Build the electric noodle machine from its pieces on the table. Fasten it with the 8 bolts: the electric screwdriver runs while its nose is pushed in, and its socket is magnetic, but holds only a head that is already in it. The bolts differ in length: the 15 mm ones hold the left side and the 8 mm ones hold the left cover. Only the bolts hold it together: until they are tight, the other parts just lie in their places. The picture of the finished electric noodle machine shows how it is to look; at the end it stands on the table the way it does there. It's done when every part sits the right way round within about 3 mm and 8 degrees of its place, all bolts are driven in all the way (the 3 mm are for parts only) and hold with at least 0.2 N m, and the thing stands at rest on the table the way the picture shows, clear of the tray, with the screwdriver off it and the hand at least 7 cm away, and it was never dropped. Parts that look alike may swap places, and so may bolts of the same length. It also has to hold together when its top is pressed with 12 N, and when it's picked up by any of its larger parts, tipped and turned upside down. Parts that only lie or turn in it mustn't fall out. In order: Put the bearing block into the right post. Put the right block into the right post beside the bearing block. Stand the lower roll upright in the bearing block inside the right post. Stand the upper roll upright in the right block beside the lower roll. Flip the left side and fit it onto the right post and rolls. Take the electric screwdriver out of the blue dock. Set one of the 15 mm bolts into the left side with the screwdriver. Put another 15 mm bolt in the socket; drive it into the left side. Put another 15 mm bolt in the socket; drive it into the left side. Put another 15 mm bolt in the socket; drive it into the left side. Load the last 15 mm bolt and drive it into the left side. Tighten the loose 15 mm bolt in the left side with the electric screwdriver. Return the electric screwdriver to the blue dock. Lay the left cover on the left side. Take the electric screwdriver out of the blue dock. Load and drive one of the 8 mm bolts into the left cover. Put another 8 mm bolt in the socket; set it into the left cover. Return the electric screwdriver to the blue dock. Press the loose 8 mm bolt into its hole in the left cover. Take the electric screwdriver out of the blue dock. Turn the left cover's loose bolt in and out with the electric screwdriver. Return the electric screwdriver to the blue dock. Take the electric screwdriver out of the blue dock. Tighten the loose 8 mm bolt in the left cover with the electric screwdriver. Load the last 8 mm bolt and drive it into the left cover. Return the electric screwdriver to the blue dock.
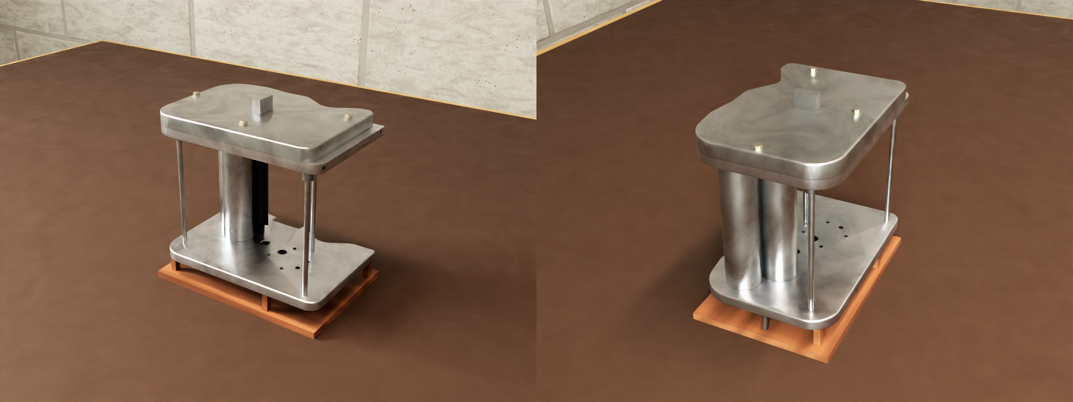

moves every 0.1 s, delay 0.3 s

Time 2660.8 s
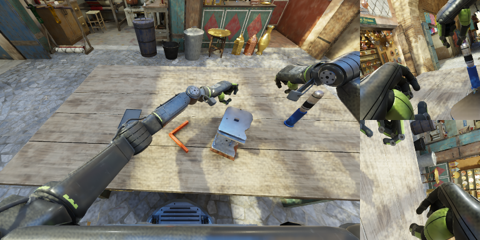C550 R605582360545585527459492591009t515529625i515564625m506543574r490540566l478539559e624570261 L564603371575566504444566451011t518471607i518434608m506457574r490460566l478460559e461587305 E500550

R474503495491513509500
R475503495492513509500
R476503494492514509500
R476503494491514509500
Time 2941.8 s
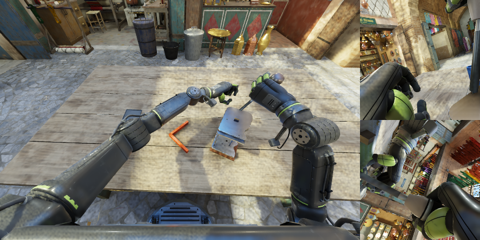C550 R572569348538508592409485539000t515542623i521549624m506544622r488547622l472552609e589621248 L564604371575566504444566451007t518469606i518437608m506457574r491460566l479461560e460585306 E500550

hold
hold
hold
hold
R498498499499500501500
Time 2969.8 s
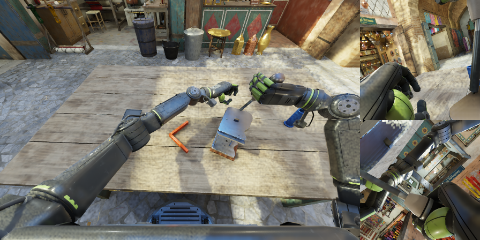C550 R567566349464499593407508464000t515542623i521549624m506544622r488547622l473550609e615602252 L567602371575566505444566450007t518469606i518437608m506457574r491460566l479461560e464583305 E500550

hold
hold
hold
hold
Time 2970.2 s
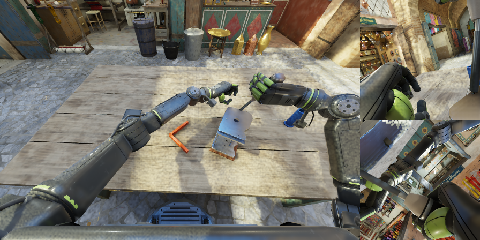C550 R567566349464499593407508464000t515542623i521549624m506544622r488547622l473550609e615602252 L567602371575566505444566450007t518469606i518437608m506457574r491460566l479461560e464583305 E500550

hold
Rl499500500
hold
hold
hold
Rl501500500
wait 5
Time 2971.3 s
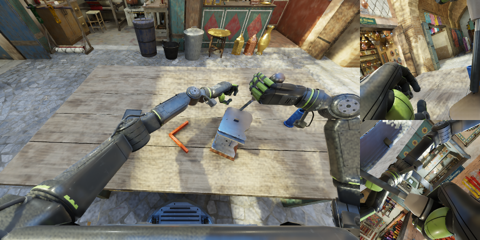C550 R567566349464499593407508464000t515542623i521549624m506544622r488547622l473551609e615602252 L567602371575566505444566450007t518469606i518437608m506457574r491460566l479461560e464583305 E500550

hold
Rl499501500
hold
hold
Rl501499500
Rl501499500
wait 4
Rl499500500
hold
hold
Rl500499500
hold
Rl501499500
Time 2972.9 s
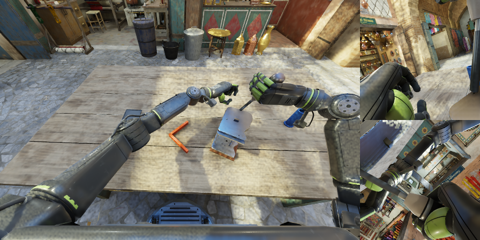C550 R567566349464499593407508464000t515542623i521549624m506544622r488547622l472550609e615602252 L567602371575566505444566450007t518469606i518437608m506457574r491460566l479461560e464583305 E500550

hold
hold
hold
Rl499500500
hold
hold
Rl500499500
Rl501499500
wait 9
Rl500499500
hold
hold
R499497498499499499500
hold
R499497498499500499500
hold
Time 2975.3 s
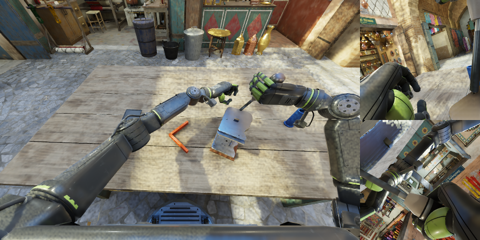C550 R567566349464499593407508464000t515542623i521549624m506544622r488547622l472549609e615601252 L567602371575566505444566450007t518469606i518437608m506457574r491460566l479461560e464583305 E500550

hold
hold
hold
hold
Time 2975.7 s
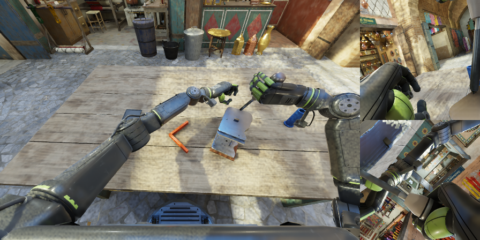C550 R567565348464499593407509464000t515542623i521549624m506544622r488547622l472549609e615601252 L567602371575566505444566450007t518469606i518437608m506457574r491460566l479461560e464583305 E500550

hold
hold
hold
hold
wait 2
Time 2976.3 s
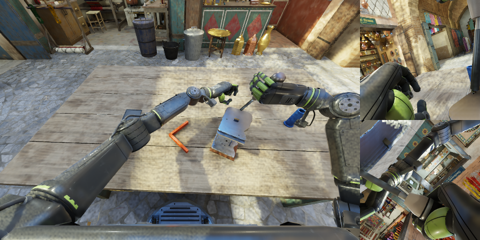C550 R564567348465500594407509465000t515542623i521549624m506544622r488547622l472549609e611602252 L564604371575566504444566451007t518469606i518437608m506457574r491460566l479461560e460585306 E500550

hold
hold
hold
hold
hold
Rl501499500
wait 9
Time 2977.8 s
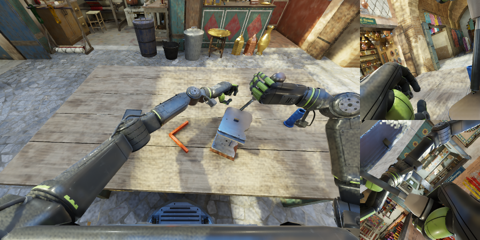C550 R564567348465500594407509465000t515542623i521549624m506544622r488547622l472548609e611602252 L564604371575566504444566451007t518469606i518437608m506457574r491460566l479461560e460585306 E500550

hold
hold
hold
hold
hold
hold
Rt503524489
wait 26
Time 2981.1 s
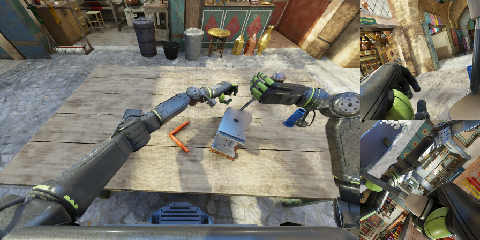C550 R564567348465500594407509465000t515542623i521549624m506544622r488547622l472548609e611602252 L564604371575566504444566451007t518469606i518437608m506457574r491460566l479461560e460585306 E500550

hold
hold
Ri498479488
hold
hold
hold
hold
Rl500499499
hold
hold
hold
Rl501500500
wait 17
Ri498478487
hold
hold
hold
hold
hold
hold
hold
hold
hold
hold
hold
hold
Rl499500500
hold
hold
Rl501500500
hold
Rl502500500
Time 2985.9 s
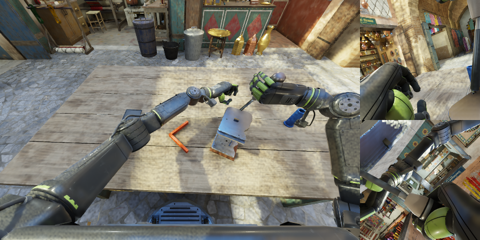C550 R564567348465500594407509465000t515542623i521549624m506544622r488547622l472548609e611602252 L564604371575566504444566451007t518469606i518437608m506457574r491460566l479461560e460585306 E500550

hold
hold
hold
hold
Rl499500500
hold
hold
Rl501499500
hold
hold
hold
hold
hold
hold
Rl501500500
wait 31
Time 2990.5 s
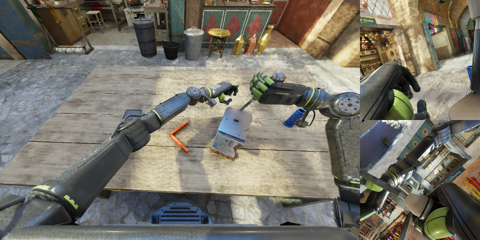C550 R564567348465500594407509465000t515542623i521549624m506544622r488547622l472548609e611602252 L564604371575566504444566451007t518469606i518437608m506457574r491460566l479461560e460585306 E500550

hold
hold
hold
hold
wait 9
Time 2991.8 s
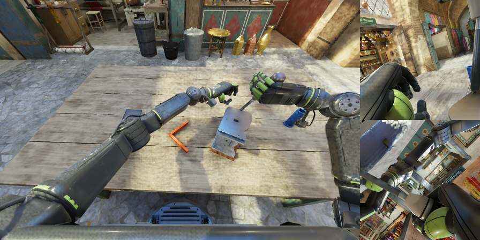C550 R564567348465500594407509465000t515542623i521549624m506544622r488547622l472548609e611602252 L564604371575566504444566451007t518469606i518437608m506457574r491460566l479461560e460585306 E500550

hold
Rl500499500
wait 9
Rl501500499
hold
hold
hold
hold
hold
hold
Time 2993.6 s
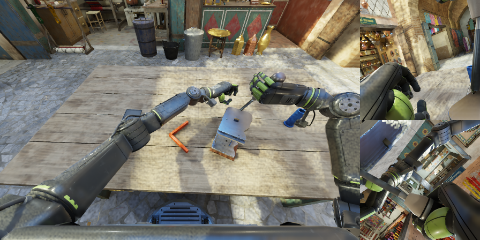C550 R564567348465500594407509465000t515542623i521549624m506544622r488547622l472549609e611602252 L564604371575566504444566451007t518469606i518437608m506457574r491460566l479461560e460585306 E500550

hold
hold
hold
hold
hold
hold
hold
hold
Rl500501501
hold
hold
Rl501499500
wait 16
R498499499500495498500
R496500498501488496500
R495500497501483495500
R495500496501481494500e502488521
R495500496502481493500
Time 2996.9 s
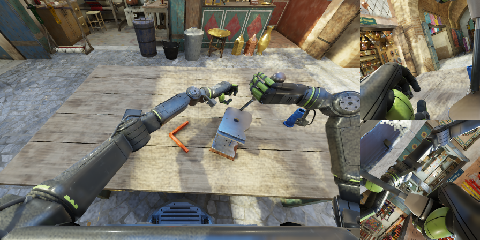C550 R564567348460500592409511460000t515542623i521549624m506544622r488547622l472548609e611602253 L564604371575566504444566451007t518469606i518437608m506457574r491460566l479461560e460585306 E500550

R496500496502481493500
R497500497501486496500
R498499498
hold
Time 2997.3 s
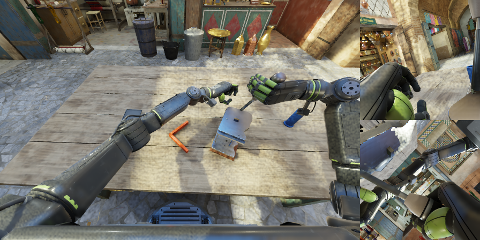C550 R561568346437503577424520438000t515542623i521549624m506544622r488547622l472548609e612597261 L564604371575566504444566451007t518469606i518437608m506457574r491460566l479461560e460585306 E500550

hold
hold
hold
hold
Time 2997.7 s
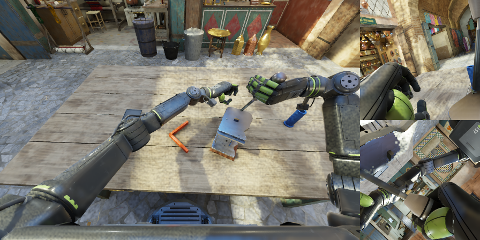C550 R561568345430504572431522431000t515542623i521549624m506544622r488547622l472548609e611595266 L564604371575566504444566451007t518469606i518437608m506457574r491460566l479461560e460585306 E500550

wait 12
Rl500499499
hold
Ri498479488
hold
hold
hold
hold
hold
hold
hold
hold
Ri498478487
hold
hold
hold
hold
hold
hold
hold
hold
Rl500501500
hold
hold
hold
Rl501500500
hold
hold
hold
hold
hold
hold
hold
Rl499501501
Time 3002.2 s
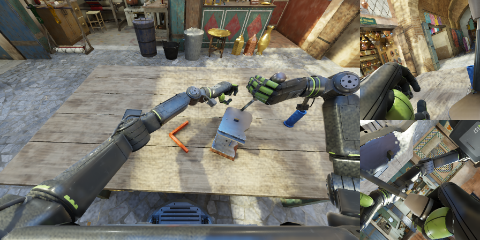C550 R561568345430504572430521431000t515542623i521549624m506544622r488547622l473548608e611595266 L564604371575566504444566451007t518469606i518437608m506457574r491460566l479461560e460585306 E500550

hold
hold
Rl501498499
hold
hold
hold
hold
Rl500500501
hold
hold
Rl501500499
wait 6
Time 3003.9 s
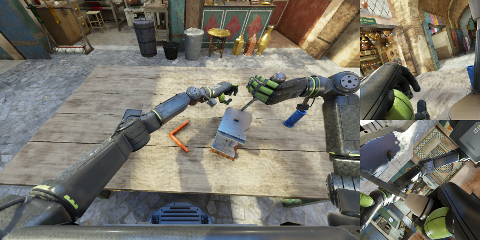C550 R561568345430504572431521431000t515542623i521549624m506544622r488547622l472548608e611595266 L564604371575566504444566451007t518469606i518437608m506457574r491460566l479461560e460585306 E500550

hold
hold
hold
hold
hold
hold
hold
hold
hold
hold
Rl500501501
hold
hold
Rl500499500
hold
hold
Rl501499499
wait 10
Rl500501501
hold
hold
Rl501499499
hold
hold
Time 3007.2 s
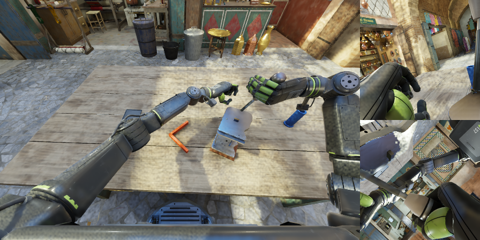C550 R561568345430504572431521431000t515542623i521549624m506544622r488547622l472548608e611595266 L564604371575566504444566451007t518469606i518437608m506457574r491460566l479461560e460585306 E500550

Rl499500500
Rl499501501
hold
Rl501500500
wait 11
Rl499500500
hold
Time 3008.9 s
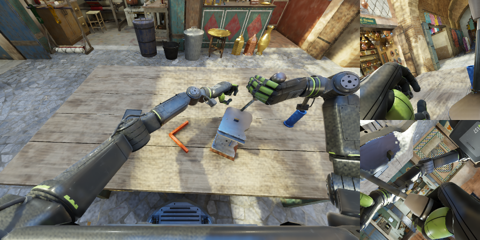C550 R561568345430504572431521431000t515542623i521549624m506544622r488547622l472548609e611595266 L564604371575566504444566451007t518469606i518437608m506457574r491460566l479461560e460585306 E500550

hold
Rl501500500
hold
Rl501499500
R499497499
R499495498500502500500
R500495499499509502500
R501496500498515504500
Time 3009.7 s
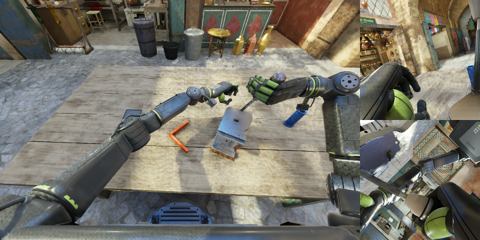C550 R561568345430504572431521431000t515542623i521549624m506544622r488547622l472548609e611595266 L564604371575566504444566451007t518469606i518437608m506457574r491460566l479461560e460585306 E500550

R501497500498517505500e504508477
R502497500499517505500
R502498501499516505500
R502498501498516505500
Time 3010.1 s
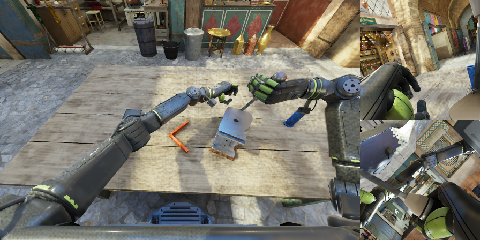C550 R565565346438503579423518439000t515542623i521549624m506544622r488547622l472548609e616596262 L567602371575566505444566450007t518469606i518437608m506457574r491460566l479461560e464583305 E500550

R503498501498517505500
R503497500498517505500e502504480
R503497500498517505500
R503498500498516505500
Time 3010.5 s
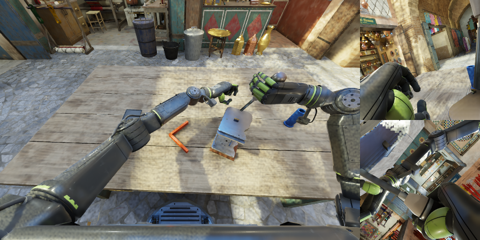C550 R563567347460501592409510460000t515542623i521549624m506544622r488547622l472548609e612601253 L564604371575566504444566451007t518469606i518437608m506457574r491460566l479461560e460585306 E500550

R503499499499516505500e505499483
R503498499499517505500t502524489
R502498499498517505500
R502498498498516505500
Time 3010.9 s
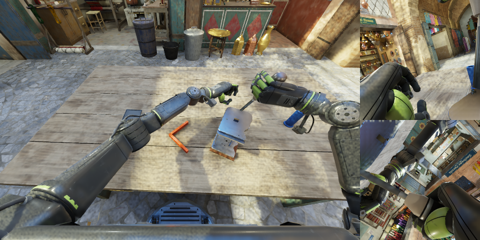C550 R567567348487501599401501487000t515542623i521549624m506544622r488547622l472548609e613602243 L564604371575566504444566451007t518469606i518437608m506457574r491460566l479461560e460585306 E500550

R502499498498516505500
R503499499498517506500
R503498500498517506500
R503499499498517505500
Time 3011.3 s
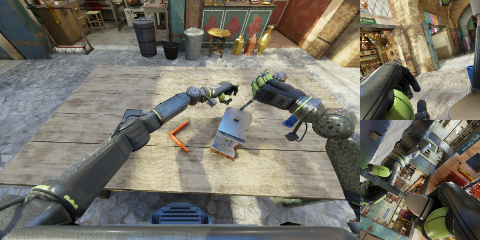C550 R569566348508503600401494509000t515542623i521549624m506544622r488547622l472548609e614601240 L564604371575566504444566451007t518469606i518437608m506457574r491460566l479461560e460585306 E500550

R503499498498517505500
R503498497498515505500e465522515
R501498498499509503500
hold
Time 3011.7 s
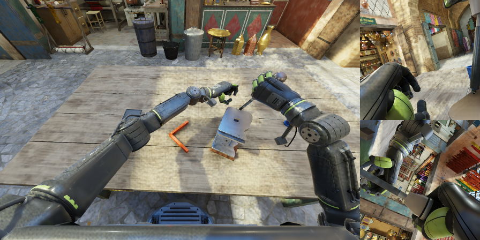C550 R571567348532507595406487533000t515542623i521549624m506544622r488547622l472548609e602613245 L564604371575566504444566451007t518469606i518437608m506457574r491460566l479461560e460585306 E500550

hold
hold
hold
hold
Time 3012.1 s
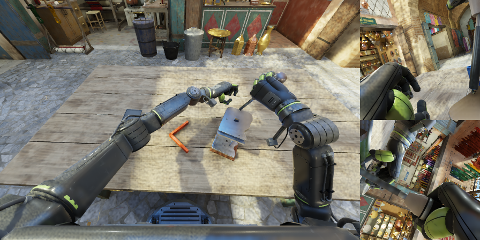C550 R573567348545509589413483546000t515542623i521549624m506544622r488547622l472548609e592619249 L564604371575566504444566451007t518469606i518437608m506457574r491460566l479461560e461585306 E500550

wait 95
Rt503524489
hold
hold
hold
hold
hold
hold
hold
hold
hold
hold
hold
R499498498
hold
R500499498500501499500
R500500498501501499500
R500499497
hold
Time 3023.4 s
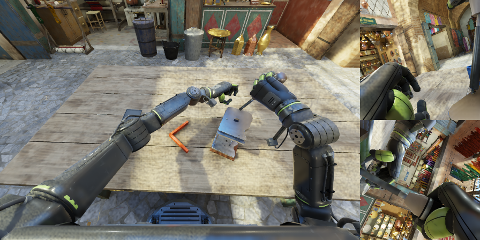C550 R573567348545509589413483545000t515542623i521549624m506544622r488547622l472548609e592619249 L564604371575566504444566451007t518469606i518437608m506457574r491460566l479461560e461585306 E500550

hold
hold
hold
hold
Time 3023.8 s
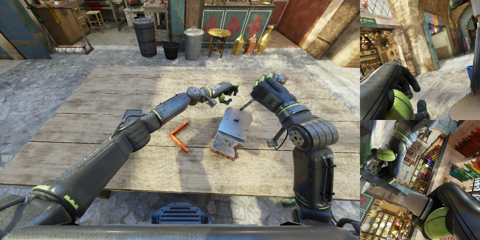C550 R574568347545508589413483546000t515542623i521549624m506544622r488547622l472548609e592620247 L564604371575566504444566451007t518469606i518437608m506457574r491460566l479461560e461585306 E500550

R499498499
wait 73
Rt502524489
hold
hold
hold
hold
hold
hold
hold
hold
hold
hold
hold
hold
hold
hold
hold
hold
hold
hold
hold
R499499499
R499499500
R498499500
R498499500
R499500499
hold
R499499499
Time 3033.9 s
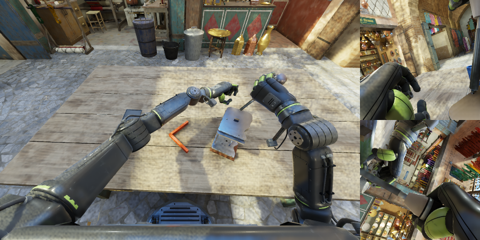C550 R574568347545508589413483546000t515542623i521549624m506544622r488547622l472548609e592620247 L564604371575566504444566451007t518469606i518437608m506457574r491460566l479461560e460585306 E500550

hold
hold
R499499499500500499500
hold
hold
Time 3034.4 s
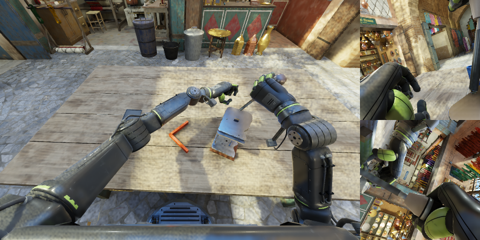C550 R574568348545508589413483546000t515542623i521549624m506544622r488547622l472548609e592620247 L564604371575566504444566451007t518469606i518437608m506457574r491460566l479461560e461585306 E500550

hold
Rt503524489
hold
hold
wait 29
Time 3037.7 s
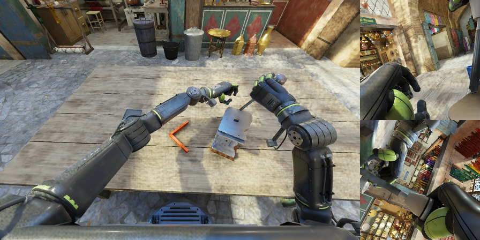C550 R574568348545508589413484546000t515542623i521549624m506544622r488547622l472548609e592620247 L564604371575566504444566451007t518469606i518437608m506457574r491460566l479461560e461585306 E500550

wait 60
R499499499500502501500
R500500499499506502500
R500500499499508503500
R500500499
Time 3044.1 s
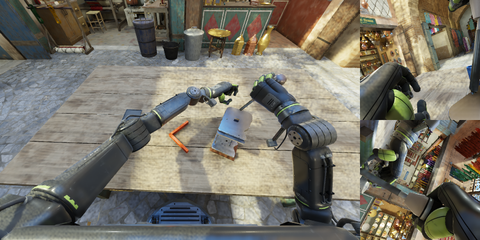C550 R574568348546508589413484546000t515542623i521549624m506544622r488547622l472548609e592620247 L564604371575566504444566451007t518469606i518437608m506457574r491460566l479461560e461585306 E500550

hold
hold
hold
hold
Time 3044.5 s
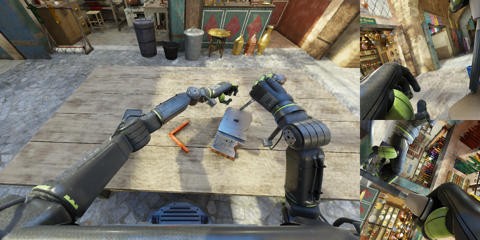C550 R575569347552510585417481553000t515542623i521549624m506544622r488547622l472548609e587622250 L564604371575566504444566451007t518469606i518437608m506457574r491460566l479461560e461585306 E500550

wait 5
R499499499500502500500
R499499499499506501500
R499499499499508502500
hold
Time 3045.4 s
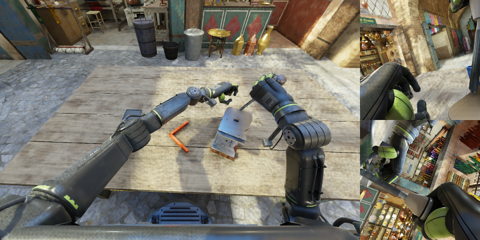C550 R575569347552510585417481553000t515542623i521549624m506544622r488547622l472548609e587622250 L564604371575566504444566451007t518469606i518437608m506457574r491460566l479461560e461585306 E500550

R499499499500502501500
hold
Rl500499500
hold
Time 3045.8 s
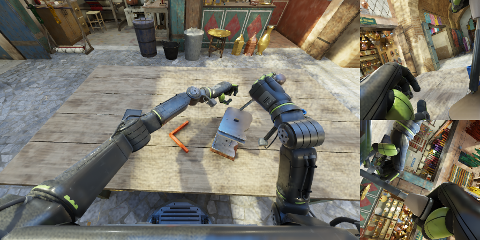C550 R575569347558512580422480560000t515542623i521549624m506544622r488547622l472548609e581624253 L564604371575566504444566451007t518469606i518437608m506457574r491460566l479461560e461585306 E500550

hold
hold
hold
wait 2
R499499500500502500500
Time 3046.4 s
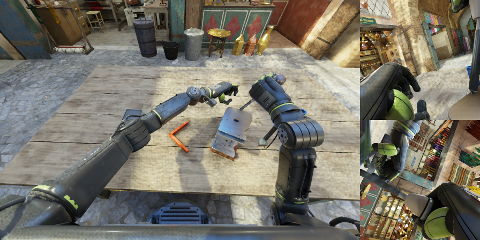C550 R575569347559513580423480560000t515542623i521549624m506544622r488547622l472547609e581624253 L564604371575566504444566451007t518469606i518437608m506457574r491460566l479461560e461585306 E500550

R500499499499506502500
R501500498499508503500
hold
R499499499500502501500
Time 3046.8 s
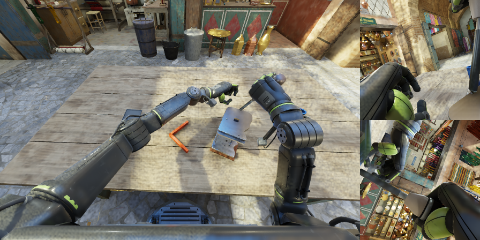C550 R575569347561514578425480563000t515542623i521549624m506544622r488547622l472547609e579624254 L564604371575566504444566451007t518469606i518437608m506457574r491460566l479461560e461585306 E500550

hold
hold
hold
hold
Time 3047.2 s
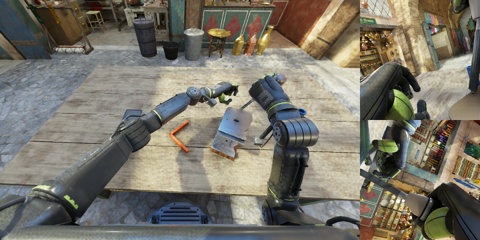C550 R576569346564516575428478566000t515542623i521549624m506544622r488547622l472547609e576625255 L564604371575566504444566451007t518469606i518437608m506457574r491460566l479461560e461585306 E500550

Ri498479488
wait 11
Rl501500499
hold
hold
hold
hold
hold
Rl499500500
hold
hold
hold
hold
hold
Rl501500500
hold
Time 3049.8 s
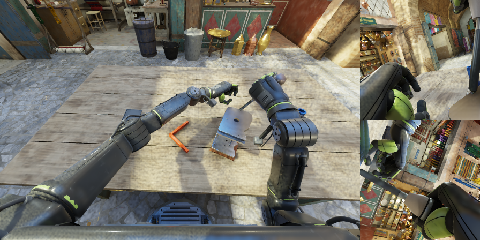C550 R576569346565516575428478566000t515542623i521549624m506544622r488547622l472547608e576625256 L564604371575566504444566451007t518469606i518437608m506457574r491460566l479461560e461585306 E500550

hold
hold
Ri498478487l499500500
hold
hold
hold
Rl501500500
hold
hold
hold
hold
Rl499500500
hold
hold
hold
Rl501500500
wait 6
Rl499500500
hold
hold
Rl501500500
hold
hold
Rt503525489
hold
Rl500500501
hold
hold
hold
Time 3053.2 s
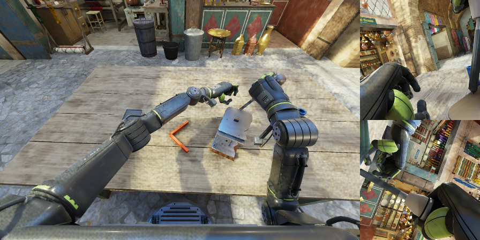C550 R576569346565516575428478566000t515542623i521549624m506544622r488547622l472548609e576625256 L564604371575566504444566451007t518469606i518437608m506457574r491460566l479461560e461585306 E500550

Rt503525488
Rl500499499
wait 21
Rl501500500
hold
hold
hold
hold
Rl499500500
hold
hold
hold
Rl501500500
hold
hold
hold
hold
hold
hold
hold
hold
Rl499500500
hold
hold
Rl501500500
hold
hold
hold
hold
hold
hold
hold
hold
hold
hold
hold
hold
hold
hold
hold
Rl499500500
hold
hold
Rl501500500
hold
hold
hold
hold
hold
hold
hold
hold
hold
hold
hold
hold
hold
hold
hold
hold
hold
hold
